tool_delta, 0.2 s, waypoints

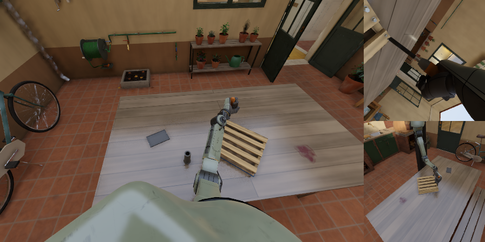R 395 626 667, 97 3 26, -26 6 96, 0, tips 44 76 123, 27 49 77, 7 48 77, -13 45 71. Base. Head 50 50. Camera 845, 0 77 64, 100 0 0

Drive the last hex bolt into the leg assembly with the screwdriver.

R499501500500501500500t499502499i500507492m500507496r500501497 B500500500 E499500
